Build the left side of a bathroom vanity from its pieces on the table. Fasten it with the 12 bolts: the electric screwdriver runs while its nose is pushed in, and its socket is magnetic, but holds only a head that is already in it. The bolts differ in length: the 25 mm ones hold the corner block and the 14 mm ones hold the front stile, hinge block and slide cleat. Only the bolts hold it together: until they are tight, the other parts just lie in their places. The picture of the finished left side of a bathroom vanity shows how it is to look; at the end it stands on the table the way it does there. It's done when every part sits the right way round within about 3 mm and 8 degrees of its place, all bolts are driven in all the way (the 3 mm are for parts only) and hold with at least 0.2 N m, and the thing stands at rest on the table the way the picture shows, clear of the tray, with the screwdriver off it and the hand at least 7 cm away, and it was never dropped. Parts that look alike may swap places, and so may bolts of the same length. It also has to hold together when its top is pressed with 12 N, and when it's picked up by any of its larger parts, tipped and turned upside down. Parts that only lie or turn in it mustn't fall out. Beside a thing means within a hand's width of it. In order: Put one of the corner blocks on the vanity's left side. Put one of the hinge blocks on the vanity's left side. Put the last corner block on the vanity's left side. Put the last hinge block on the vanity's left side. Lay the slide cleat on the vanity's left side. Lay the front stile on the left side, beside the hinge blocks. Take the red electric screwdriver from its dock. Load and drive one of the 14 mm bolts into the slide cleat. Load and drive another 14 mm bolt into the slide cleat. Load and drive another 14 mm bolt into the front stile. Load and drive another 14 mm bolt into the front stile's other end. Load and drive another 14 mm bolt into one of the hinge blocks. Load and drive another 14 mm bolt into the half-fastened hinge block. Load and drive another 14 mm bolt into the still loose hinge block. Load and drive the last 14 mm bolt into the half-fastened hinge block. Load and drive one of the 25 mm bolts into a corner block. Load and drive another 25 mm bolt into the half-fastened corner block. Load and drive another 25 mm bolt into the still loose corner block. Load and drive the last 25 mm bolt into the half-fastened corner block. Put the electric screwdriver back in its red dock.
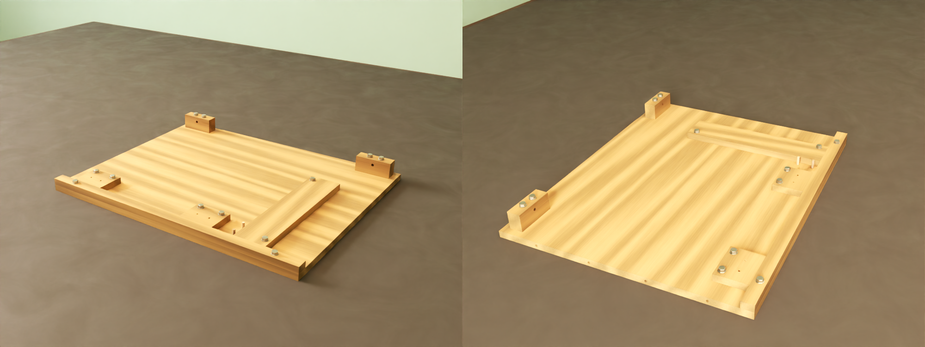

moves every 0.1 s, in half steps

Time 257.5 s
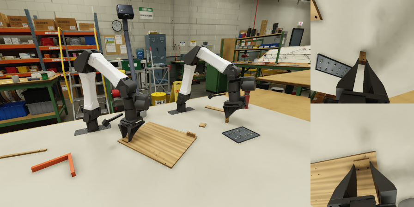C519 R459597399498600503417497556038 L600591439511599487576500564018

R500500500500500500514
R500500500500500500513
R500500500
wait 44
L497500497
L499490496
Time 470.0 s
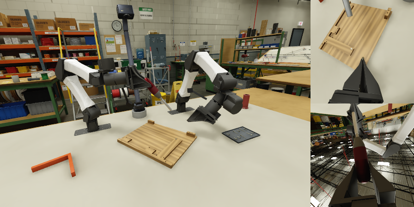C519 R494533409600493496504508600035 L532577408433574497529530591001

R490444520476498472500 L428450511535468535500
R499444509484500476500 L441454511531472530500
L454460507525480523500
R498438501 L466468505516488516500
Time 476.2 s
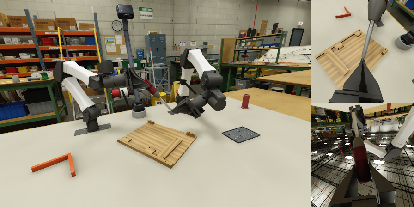C519 R493534411599490498503514599035 L516565410418557497503510599001

R501446502 L490492501501500521500
R501446502492500482500 L490494501502500525500
R502450499 L488490502503500514500
R501452502 L488486502501500502500
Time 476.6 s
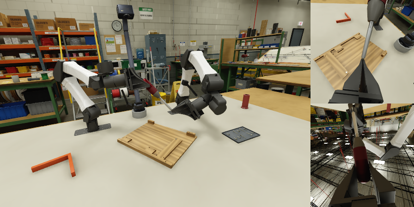C519 R493534411599490498503513599035 L515565410414551497503510599001

R501452502494502483500 L487484504497498499500
R501454504499504484500 L487482504494496500500
R500454506504508482500 L489480504491490503500
R500452506506510481500 L490478501488488508500
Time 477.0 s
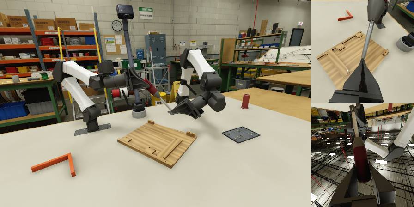C519 R493534411599490494507510599035 L515565410417555492500513599001

R501454508511512482500 L491480503484486509500
R503452508513512481500 L490482501482484510500
R503450509513512481500 L491482503482484510500
R502448512514512478500 L491480503481484513500
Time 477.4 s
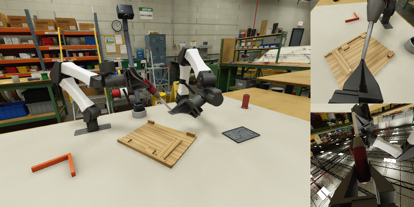C519 R493535411598490483517500598035 L515565410418553478489523597001

R502442512514512478500 L491480503481486513500
R504440513516512478500 L489480504480486511500
R506442513516510478500 L489482504480488509500
R509446514518510477500 L489482504479488507500
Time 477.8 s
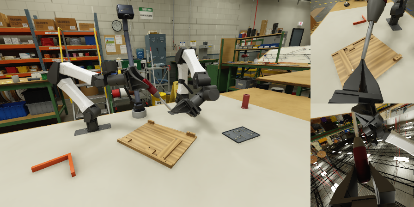C519 R493535411595492471528492596035 L515565410420549466479531593001

R509446514518508477500 L489484504481490506500
R509448516514506478500 L487482506483492506500
R509456514511502482500 L485478507487494500500
R508464510508502485500 L485474507491496497500
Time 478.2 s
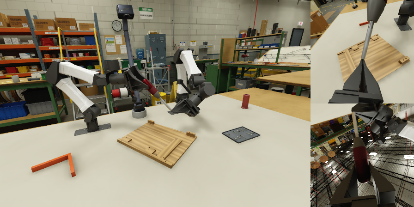C519 R493535411592494460538483591035 L515565410425547453470539587001

R506472504504500488500 L486470503494498494500
R505470503501500489500 L488470502496500493500
R503452501501500483500 L494480500496500495500
R500436500500500475500 L499492498499498496500
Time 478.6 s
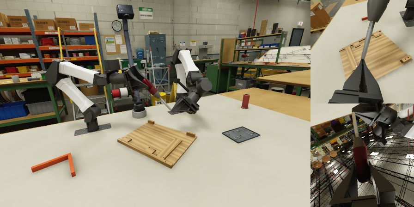C519 R493535410591494458540482590035 L515565410432554450468540586001

R500420500499500471500 L503502497501498497500
R498410501497500467500 L505508496503496495500
R499408503
hold
hold
L505508496503496495500
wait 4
R498414501497500467500 L504506499501498497514
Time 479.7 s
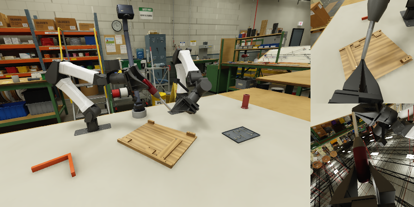C519 R493535410591495458540482590035 L515566410433554450468540586001

R498424501497500472500 L500502500501498497510
R499430503497500473500 L496502501500500500500
R497432499498500475500
L500502500
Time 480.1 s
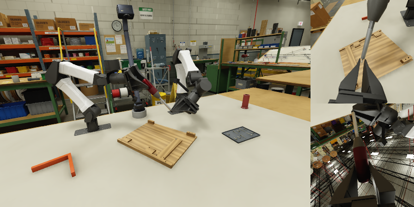C519 R492535410591495458541482590035 L515566410433554450468540586011

R501430502
R501430502497500473500
R500428500
hold
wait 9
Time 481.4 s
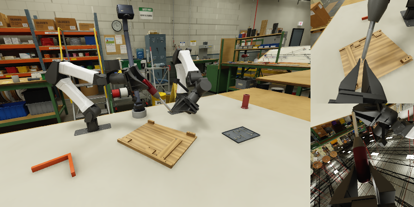C519 R492535410591495458540482590035 L515566410433554450468540586011

hold
hold
hold
hold
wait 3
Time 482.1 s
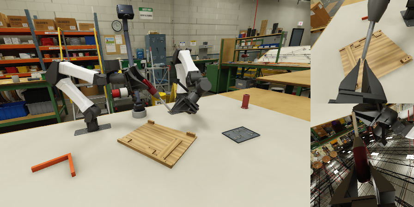C519 R492535410591495458540482590035 L515566410433554450468540586011

hold
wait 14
R500428500 L503500501
R497426499 L509496503
R497424497498500475500 L520494504499500496500
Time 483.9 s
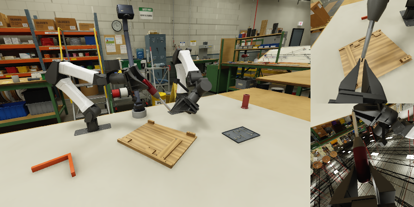C519 R492535410591496458541482590035 L516566411433555450468539586011

R497422491499504477500 L537494498494502489500
R505418477501508483500 L552498487491504480513
R518416460503514491500 L567506473489508468500
R536422437506520500500 L580518463488512458500
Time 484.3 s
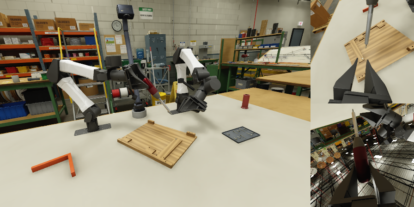C519 R494533405588504452548483586035 L527566407441562449478549584024

R549438414509528508500 L593528456487518449500
R553454394511532515500 L602538458490522446500
R552470384513536519500 L608542464494526445500
R544482378511536520500 L609544474499528446500
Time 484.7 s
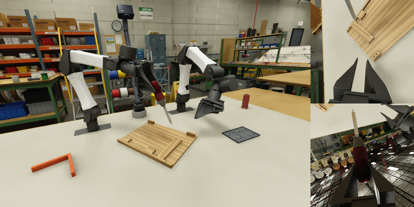C519 R501536389575527439565489575035 L543572401455575451505557582024

R533492377511536520500 L612542482502530449500
R521500381511534520500 L611542490505534452500
R514506390508532516500 L611542499508536455500
R509506408504528511500 L612540507511538458500
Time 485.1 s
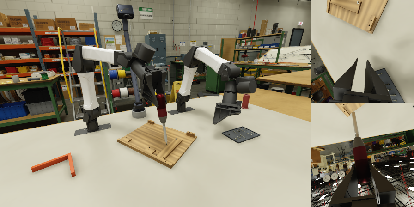C519 R503546367549552430582502558035 L566581398474589462544545577024

R508502430501520504500 L614538514515540461500
R511494452496514495500 L613538523516540465500
R513482468 L614538532519542468500
R516472480491504486500 L612534539520544472500
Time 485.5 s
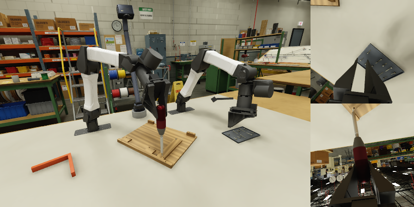C519 R502553361540558429585506552035 L585587402486596475569527567024

L611530543523546475500
L606528547525544479500
R516458484 L596524546522542484500
L577518540520536489500
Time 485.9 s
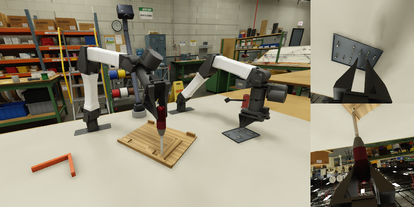C519 R502553361540558429585506552035 L607592411496600494590506543024

L554512528515526493500
L532508519509516497500
L516506509506508498500
hold
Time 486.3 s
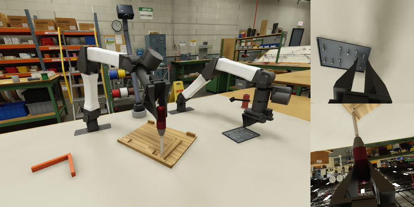C519 R502553361540558429585506552035 L612593414499600500594501534024

hold
hold
hold
hold
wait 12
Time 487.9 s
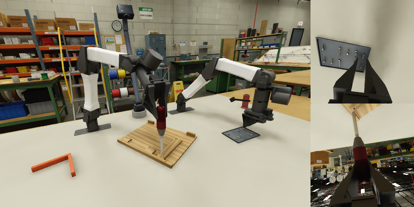C519 R502553361540558429585506552035 L612593414499600500594501535024

hold
hold
hold
hold
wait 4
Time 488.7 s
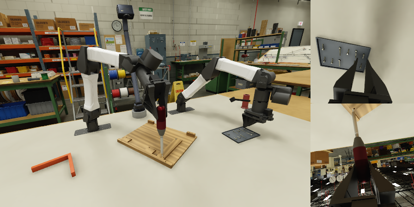C519 R502553361540558429585506552035 L612593414499600500594501535024

hold
hold
hold
hold
hold
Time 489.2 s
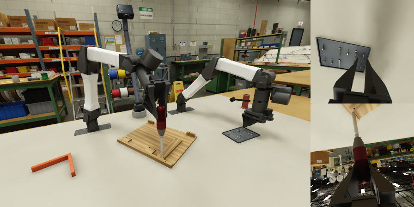C519 R502553361540558429585506552035 L612593414499600500594501535024

hold
hold
hold
hold
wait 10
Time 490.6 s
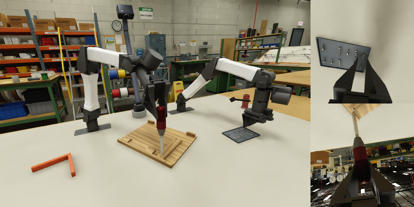C519 R502553361540558429585506552035 L612593414499600500594501535024

hold
hold
hold
hold
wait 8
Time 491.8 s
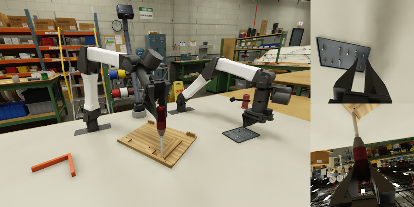C519 R502553361540558429585506552035 L612593414499600500594501535024

hold
hold
hold
hold
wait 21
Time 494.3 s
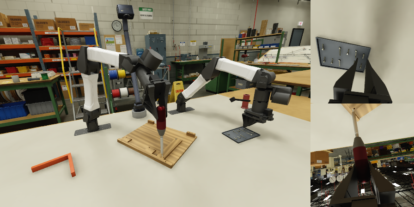C519 R502553361540558429585506552035 L612593414499600500594501535024

R519460487 L501508504502500499489
R524464490 L501520502
R524466490 L501528502
L503526501503500501500
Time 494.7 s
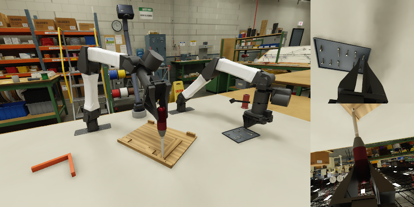C519 R503554361540558429585506552035 L612595414499600500594501534013

L503520501
hold
hold
hold
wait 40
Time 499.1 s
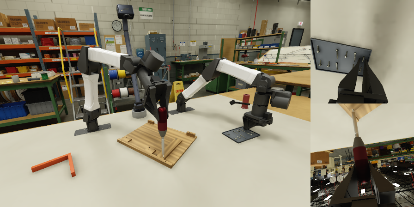C519 R504555362540558429585506552035 L612597414499600500594501534013

L501506502502500499496
hold
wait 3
L500508500
R517460488 L500510500
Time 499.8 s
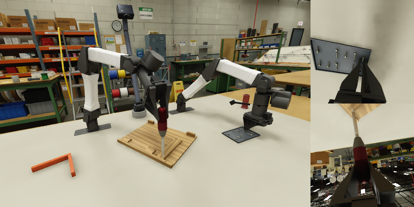C519 R504555362540558429585506552035 L612597414499600500594501534009

R516462486 L501512502
R516462486 L501514502
R516462486 L499514503
R516464484 L499512503
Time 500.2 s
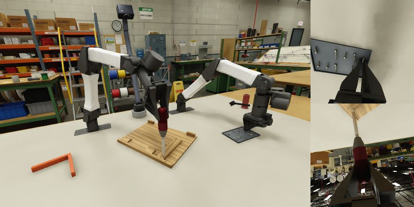C519 R504555361540558429585505552035 L613598414499600500594501534009

R514466485 L499512503
R514468485
hold
hold
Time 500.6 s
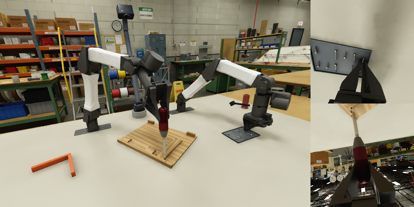C519 R504555360540557428585505552035 L612599414499600500594501534009

R511468488492502488500
hold
hold
hold
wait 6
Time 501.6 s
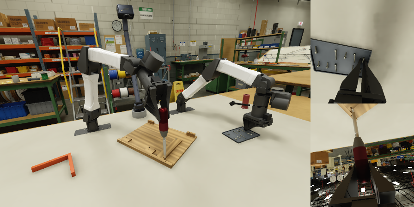C519 R504555360541557428585505552035 L612599414499600500594501534009

hold
hold
hold
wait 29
R511462490492502488500 L499512503502500499491
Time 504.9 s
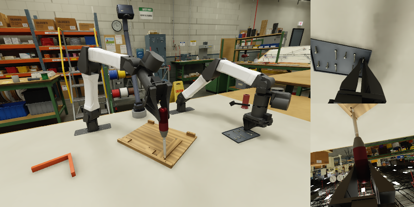C519 R504555360541557428585505552035 L612599414499600500594501534009

R513450494491500486500
R508444493491500484500
R504444494 L501512504503500501500
R503444495488502483500
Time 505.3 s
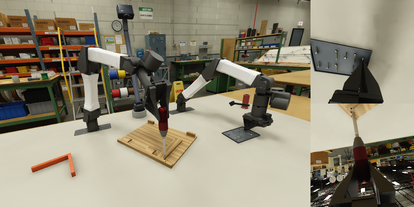C519 R504554362542557429585504553035 L612599414499600500594501534001

hold
hold
hold
hold
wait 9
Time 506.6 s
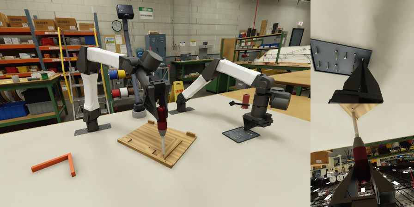C519 R503554362541556429585504553035 L612599414499600500594501534001

hold
hold
hold
hold
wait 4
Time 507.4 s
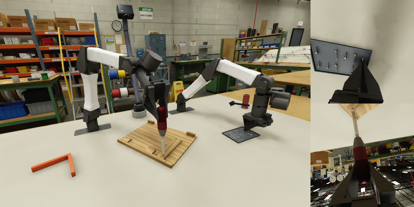C519 R503554362541556429585504553035 L612599414499600500594501534001

hold
hold
hold
hold
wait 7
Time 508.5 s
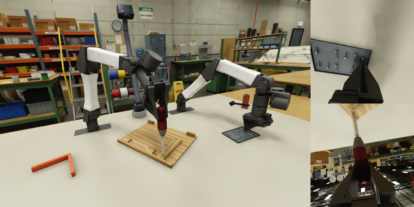C519 R503554362541556429585504552035 L612599414499600500594501534001

hold
hold
R511448488
R508448485
R508448487
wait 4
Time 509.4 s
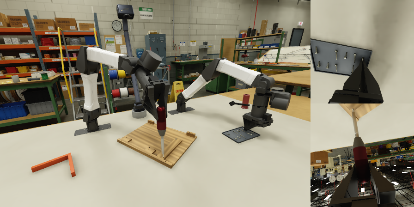C519 R502554361541557429585505553035 L612599414499600500594501534001

hold
hold
hold
hold
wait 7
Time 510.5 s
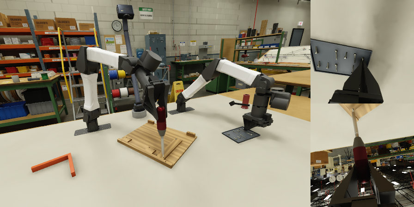C519 R502554361541557429585505553035 L612599414499600500594501534001

hold
hold
hold
hold
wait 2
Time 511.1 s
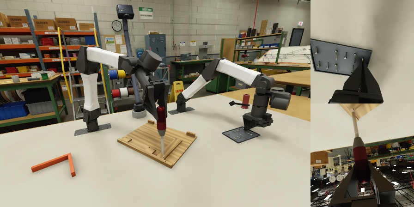C519 R502554361541557429585505553035 L612599414499600500594501534001

hold
hold
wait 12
R512448485
R513450487
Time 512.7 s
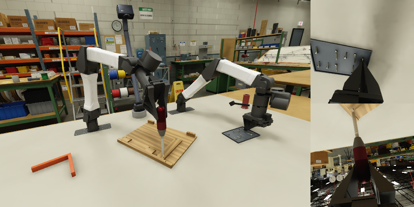C519 R502554361541557429585505553035 L612599414499600500594501534001

R513450487
R512452485
hold
R511452484
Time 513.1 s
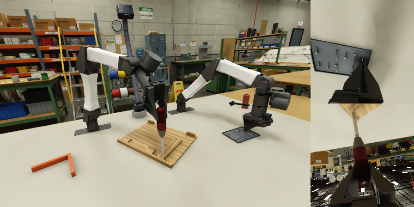C519 R503555362541557429585505553035 L612599414499600500594501534001

R512454485
R512456485
R512458485
R515456487
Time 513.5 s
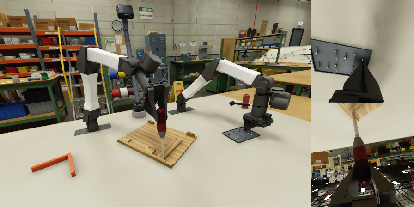C519 R503556361542556429585504553035 L612599414499600500594501534001

hold
R511452484
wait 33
R514456485
R514462485
R515464487491502486500
